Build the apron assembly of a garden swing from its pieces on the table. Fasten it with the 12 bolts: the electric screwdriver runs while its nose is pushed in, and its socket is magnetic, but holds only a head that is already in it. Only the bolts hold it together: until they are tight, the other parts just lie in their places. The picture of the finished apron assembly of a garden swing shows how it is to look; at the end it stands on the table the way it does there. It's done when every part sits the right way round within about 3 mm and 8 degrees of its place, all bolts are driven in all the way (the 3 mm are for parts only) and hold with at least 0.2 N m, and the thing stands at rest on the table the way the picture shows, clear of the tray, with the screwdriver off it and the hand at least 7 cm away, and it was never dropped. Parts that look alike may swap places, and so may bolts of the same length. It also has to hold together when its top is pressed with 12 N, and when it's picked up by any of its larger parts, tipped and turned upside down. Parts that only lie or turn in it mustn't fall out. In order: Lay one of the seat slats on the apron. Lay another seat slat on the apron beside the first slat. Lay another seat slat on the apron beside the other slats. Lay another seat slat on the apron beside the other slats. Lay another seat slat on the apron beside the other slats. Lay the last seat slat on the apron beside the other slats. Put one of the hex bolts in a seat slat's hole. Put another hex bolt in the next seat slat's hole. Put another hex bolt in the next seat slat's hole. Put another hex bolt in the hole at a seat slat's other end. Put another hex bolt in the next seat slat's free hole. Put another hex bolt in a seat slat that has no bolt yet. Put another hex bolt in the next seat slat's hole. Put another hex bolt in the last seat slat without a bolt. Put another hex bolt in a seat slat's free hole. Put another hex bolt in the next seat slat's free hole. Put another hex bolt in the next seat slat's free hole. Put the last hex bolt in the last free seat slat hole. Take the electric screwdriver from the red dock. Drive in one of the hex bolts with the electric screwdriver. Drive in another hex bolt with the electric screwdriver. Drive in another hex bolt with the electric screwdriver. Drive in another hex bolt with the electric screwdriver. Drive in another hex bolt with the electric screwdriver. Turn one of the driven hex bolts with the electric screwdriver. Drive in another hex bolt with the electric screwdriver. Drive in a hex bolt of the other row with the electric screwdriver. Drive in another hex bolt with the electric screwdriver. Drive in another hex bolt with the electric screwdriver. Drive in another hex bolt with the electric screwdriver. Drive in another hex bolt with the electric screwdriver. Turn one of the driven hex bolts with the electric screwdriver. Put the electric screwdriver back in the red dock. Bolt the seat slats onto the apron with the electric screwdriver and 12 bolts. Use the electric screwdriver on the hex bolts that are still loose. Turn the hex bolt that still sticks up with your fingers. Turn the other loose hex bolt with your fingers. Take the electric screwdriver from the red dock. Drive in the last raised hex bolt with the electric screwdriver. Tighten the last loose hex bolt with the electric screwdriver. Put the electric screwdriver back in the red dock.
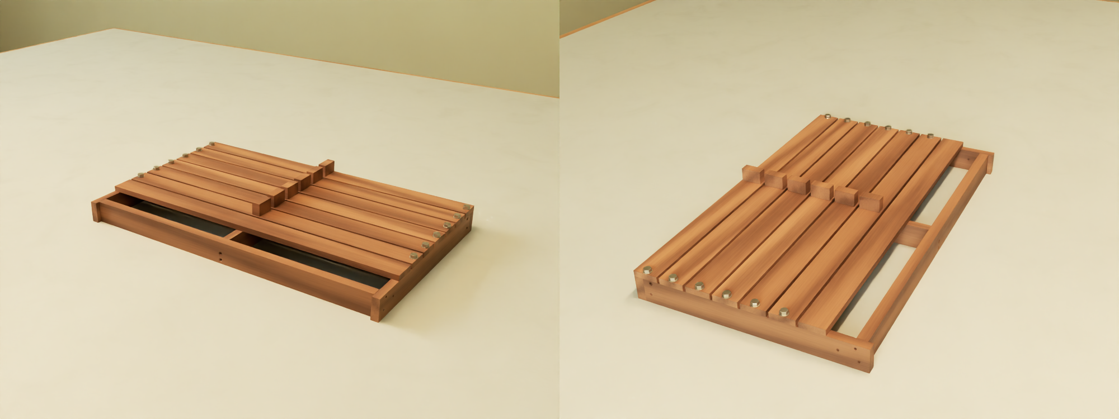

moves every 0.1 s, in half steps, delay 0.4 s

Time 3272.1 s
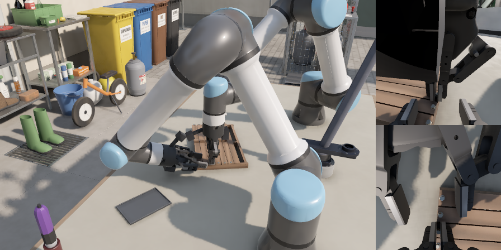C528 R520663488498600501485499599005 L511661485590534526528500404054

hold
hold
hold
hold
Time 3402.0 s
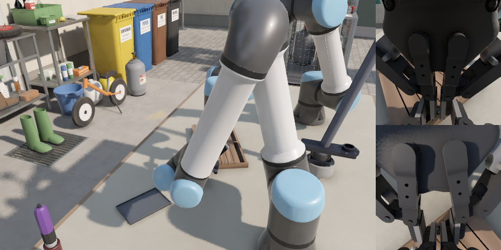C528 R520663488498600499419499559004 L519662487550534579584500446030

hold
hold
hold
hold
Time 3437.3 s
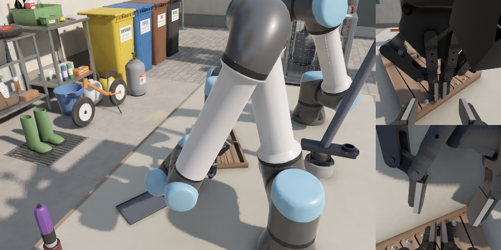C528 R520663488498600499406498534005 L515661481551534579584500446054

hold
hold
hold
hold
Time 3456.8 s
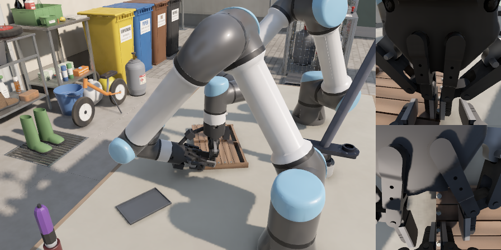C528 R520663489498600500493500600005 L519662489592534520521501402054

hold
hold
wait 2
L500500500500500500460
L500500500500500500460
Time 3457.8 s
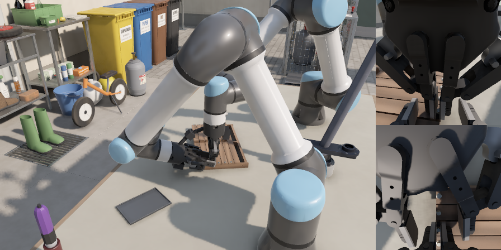C528 R520663489498600500493500600005 L519662488592534520521501402032

hold
hold
hold
hold
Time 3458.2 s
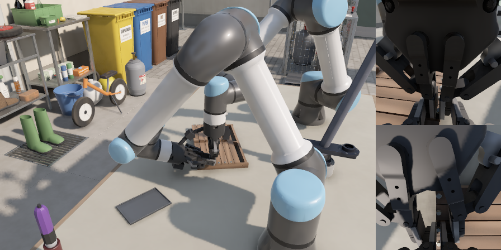C528 R520663489498600500493500600005 L519662488592534520521501402032

hold
hold
hold
hold
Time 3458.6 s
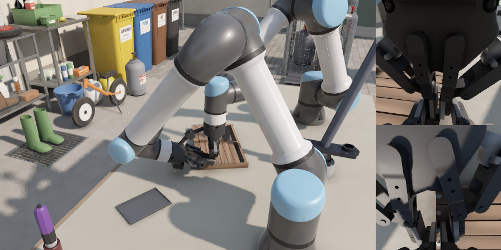C528 R520663489498600500493500600005 L519662488592535520521501402032

hold
hold
hold
hold
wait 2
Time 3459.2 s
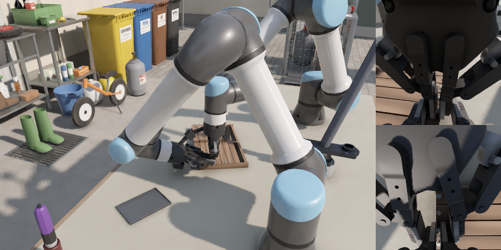C528 R520663489498600500493500600005 L519662488592535520521501402032

hold
hold
hold
hold
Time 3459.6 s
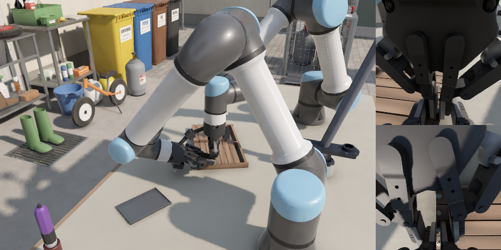C528 R520663489498600500493500600005 L519662488592534520521501402032

hold
R509538504
hold
hold
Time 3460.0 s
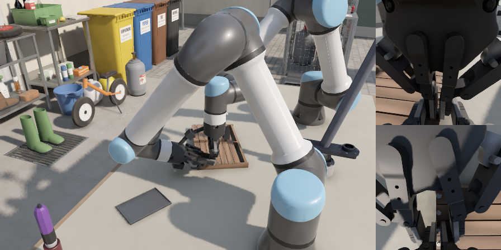C528 R520663489498600500493500600005 L519662488592534520521501402032

hold
hold
hold
hold
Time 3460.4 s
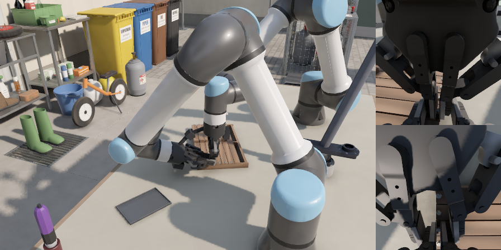C528 R520663489498600500493500600005 L519662488592534520521501402032

hold
hold
hold
hold
hold
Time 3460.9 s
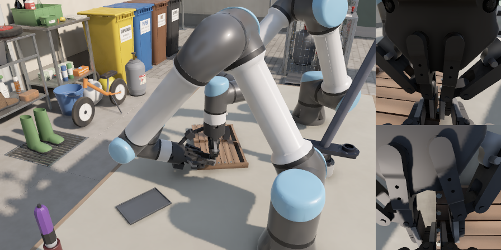C528 R520663489498600500493500600005 L519662488592534520521501402032

hold
hold
hold
hold
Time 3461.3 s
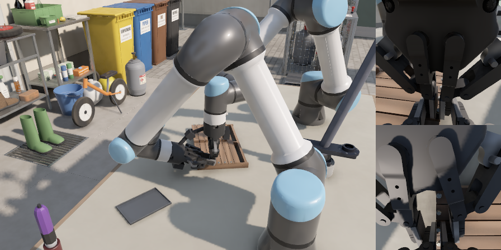C528 R520663489498600500493500600005 L519662488592534520521501402032

hold
hold
hold
hold
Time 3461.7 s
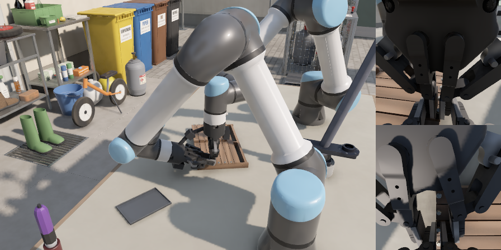C528 R520663489498600500493500600005 L519662488592534520521501402032

hold
hold
hold
hold
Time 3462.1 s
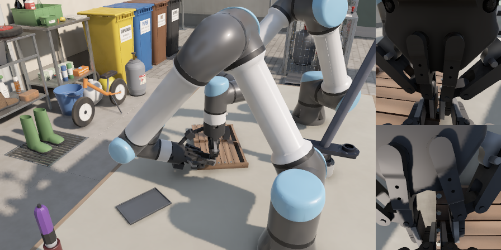C528 R520663489498600500493500600005 L519662488592534520521501402032

hold
hold
hold
hold
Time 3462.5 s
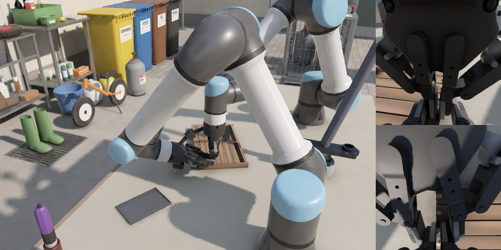C528 R520663489498600500493500600005 L519662488592534520521501402032

hold
hold
hold
hold
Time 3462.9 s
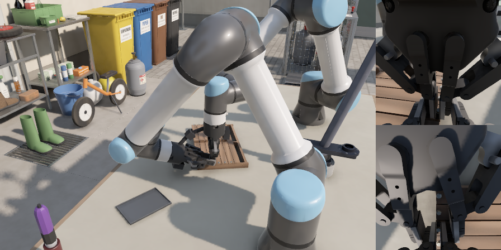C528 R520663489498600500493500600005 L519662488592534520521501402032

hold
hold
hold
hold
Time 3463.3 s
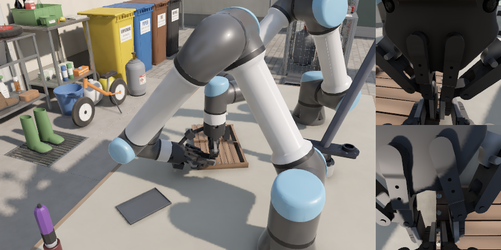C528 R520663489498600500493500600005 L519662488592534520521501402032

R509538504503496496500
R509540504503490496500
R509542504501484497500
R509542504501482497500
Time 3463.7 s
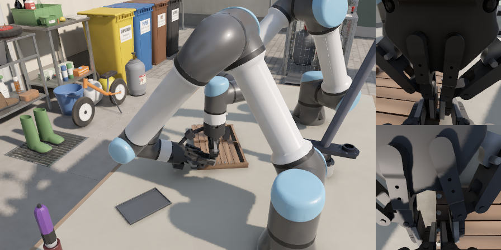C528 R520663489498600500493500600005 L519662488592534520521501402032

R509542504501486497500
R509542504501490497500
hold
hold
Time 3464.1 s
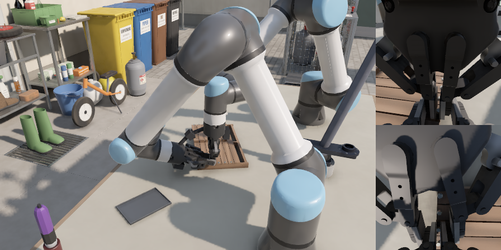C528 R520663489498600500487500599005 L519662488592534520522501402031

hold
hold
hold
hold
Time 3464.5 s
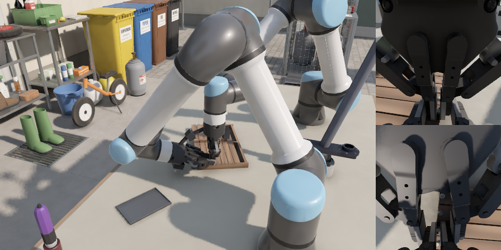C528 R520663489498600500483500599005 L519662488592534521522501402030

hold
hold
hold
hold
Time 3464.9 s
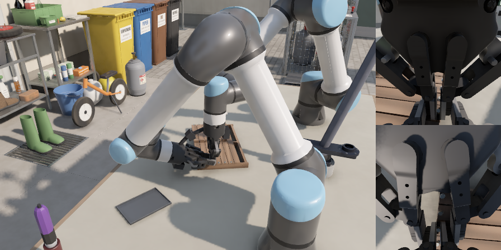C528 R520663489498600500483499599005 L519662488592534520522501402030

hold
hold
hold
hold
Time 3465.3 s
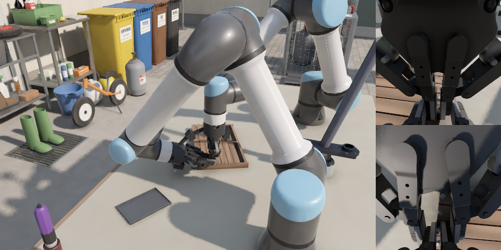C528 R520663489498600500483499599005 L519662488592534520522501402030

hold
hold
hold
hold
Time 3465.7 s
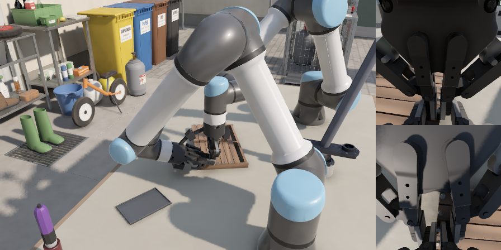C528 R520663489498600500483499599005 L519662488592534520521501402030

R509542504501492497500
R509542504501484497500
R509542504501480497500
R509542504501478497500
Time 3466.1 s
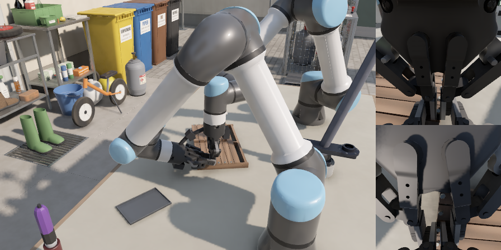C528 R520663489498600500483499598005 L519662488592534520521501402030

hold
hold
hold
R510542506502494499500
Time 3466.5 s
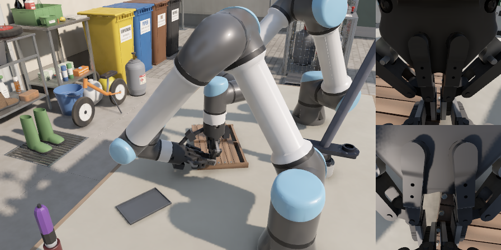C528 R520663489498600500475499597005 L519662488592534521522501402030

hold
hold
hold
hold
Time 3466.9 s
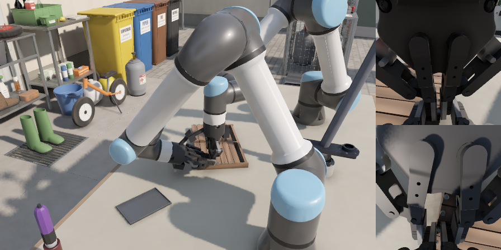C528 R520663489499600500472500596005 L519662488592534521522501402031

hold
hold
R509542504501496497500
hold
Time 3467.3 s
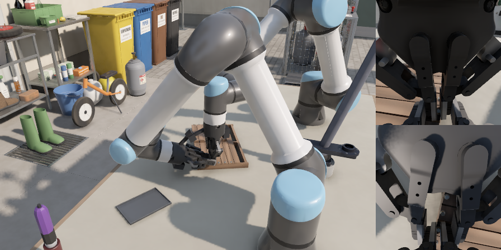C528 R520663489498600500471499596005 L519662488592534521522501402031

hold
hold
hold
hold
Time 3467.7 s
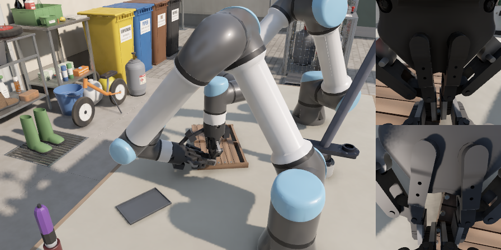C528 R520663489498600500471499596005 L519662488592534521522501402031

hold
hold
hold
hold
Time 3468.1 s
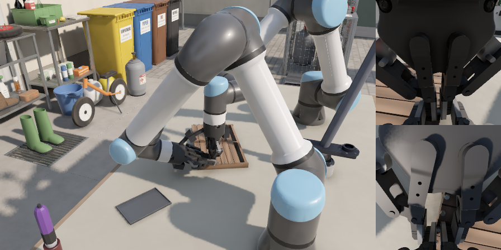C528 R520663489498600500471499596005 L519662488592534521522501402031

hold
hold
L497500499500498500500
L497500499500488500500
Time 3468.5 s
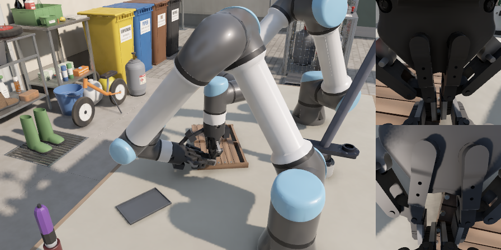C528 R520663489498600500471499596005 L519662488592534521522501402031

L499500498500478500500
L499500498500474500500
L499500498500478500500
L497500499500488500500
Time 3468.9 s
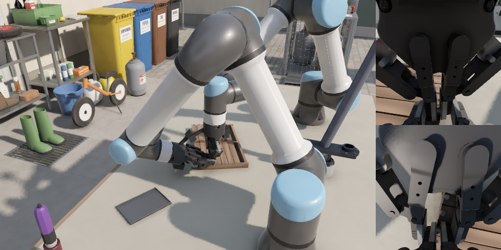C528 R520663489498600500470499595005 L519662488591534523524501403031

hold
R510542506
hold
L497500499
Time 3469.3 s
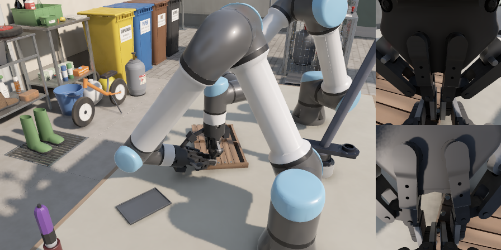C528 R520663489498600500468499595005 L519662488587535536538501407031

hold
hold
hold
hold
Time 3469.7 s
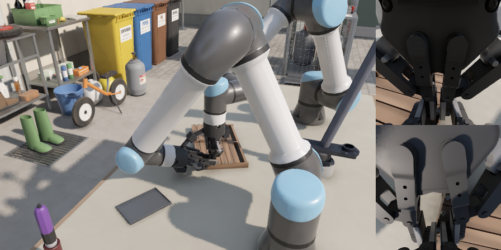C528 R520663489498600500468499595005 L519662488587534536538501408031

hold
R509542504501496497500
R510542506501492497500
R510542506501490497500
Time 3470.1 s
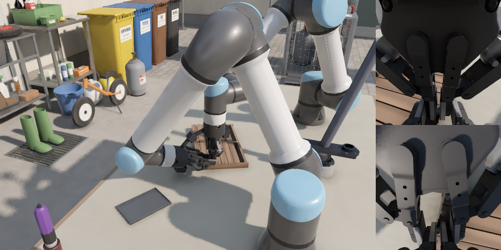C528 R520663489498600500468499595005 L519662488587534536538501408031

R510542506501488497500
hold
hold
hold
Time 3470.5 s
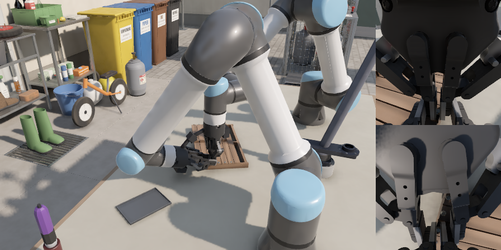C528 R520663489498600500466499594005 L519662488586534537540501408031

hold
hold
hold
hold
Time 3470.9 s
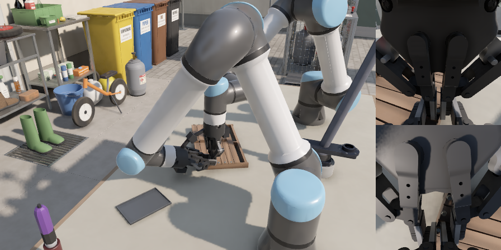C528 R520663489498600500463499593005 L519662488586534538540501408030

hold
hold
hold
hold
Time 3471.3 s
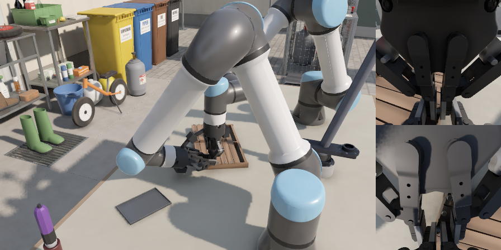C528 R520663489498600500463499593005 L519662488586534538540501408030

hold
hold
hold
hold
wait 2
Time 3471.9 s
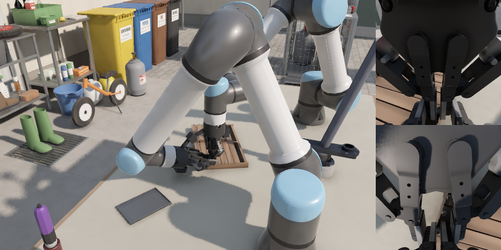C528 R520663489498600500463499593005 L519662488586534538540501408030

hold
hold
R509542504501494497500
R509542504501490497500
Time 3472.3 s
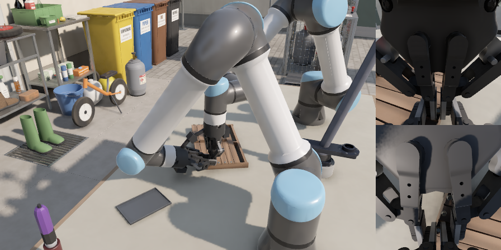C528 R520663489498600500463499593005 L519662488586534538540501408030

R509542504501484497500
R509542504501480497500
R509542504501482497500
hold
